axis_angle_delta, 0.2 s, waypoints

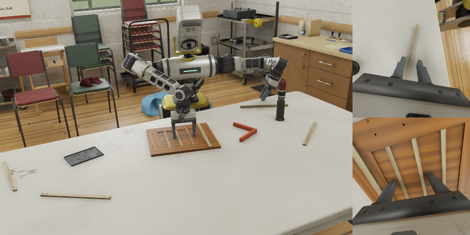R 480 -101 20, 0 0 -100, 0 -100 0, 82. L 196 388 58, -7 -41 -91, -99 16 0, 30. Base. Camera 1919 -301 734, -91 11 -39, 14 99 -5

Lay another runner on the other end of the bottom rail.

right position: 0.0 0.0 0.2; rotation: -0.52 0.24 -0.82 0.1
left position: 0.0 0.2 -0.2; rotation: -0.13 -0.96 -0.25 0.4
base: 0.0 0.0 0.0
